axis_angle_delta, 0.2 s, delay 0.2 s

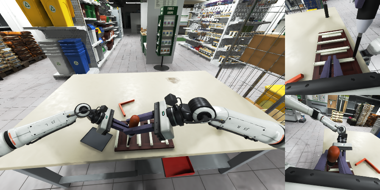R 382 33 201, 16 87 -46, 99 -17 1, 35. L 471 51 38, 0 -75 -66, -100 0 0, 8. Base. Head -4 38. Camera 155 -6 531, 79 -5 -61, -7 -100 0

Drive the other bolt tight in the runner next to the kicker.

right position: 0.1 -0.1 -0.7; rotation: 0.11 0.99 0.06 0.5; gripper: 0.0
left position: -0.2 0.1 -0.7; rotation: 0.92 0.38 -0.04 0.9; gripper: 0.9
base: 0.0 0.0 0.0
